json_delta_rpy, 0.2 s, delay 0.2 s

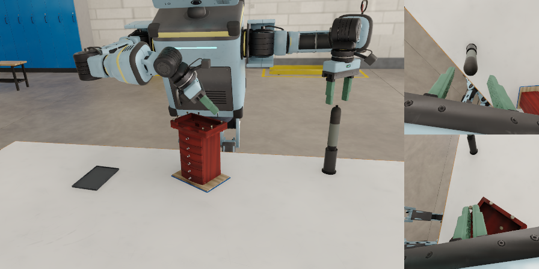R 419 113 243, -22 61 -76, 95 29 -4, 6. L 336 497 263, 0 0 -100, 64 -77 0, 62. Base. Camera 1406 286 575, -90 -20 -38, -20 98 -4

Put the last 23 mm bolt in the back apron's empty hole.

{"right": {"position": {"x": 0.0, "y": -1.2, "z": -4.8}, "grip": 0.00}}
